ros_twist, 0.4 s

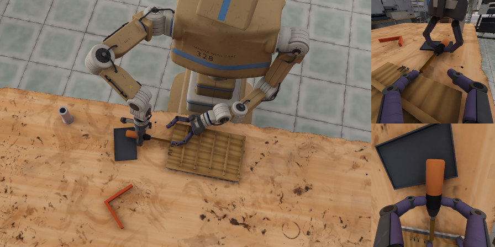R 412 -276 21, 14 -1 -99, -99 3 -14, 23, tips 0 -19 130, 0 20 130. L 382 -156 33, 41 -84 -35, -90 -43 -1, 59, tips 0 38 146, 0 -38 147. Base. Camera 995 -35 1742, -37 -4 -93, -16 99 2

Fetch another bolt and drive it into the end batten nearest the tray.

right_twist: {linear: {x: -0.001, y: 0.004, z: -0.001}, angular: {x: 0.00, y: 0.00, z: 0.00}}
right_gripper: {position: 0.008}
right_thumb: {thumb_x: 0.000, thumb_y: 0.000, thumb_z: 0.000}
right_index: {index_x: 0.000, index_y: 0.000, index_z: 0.000}
left_twist: {linear: {x: 0.000, y: 0.000, z: 0.000}, angular: {x: 0.00, y: 0.00, z: 0.00}}
left_gripper: {position: 0.057}
left_thumb: {thumb_x: 0.000, thumb_y: 0.000, thumb_z: 0.000}
left_index: {index_x: 0.000, index_y: 0.000, index_z: 0.000}
cmd_vel: {linear: {x: 0.000, y: 0.000}, angular: {z: 0.000}}
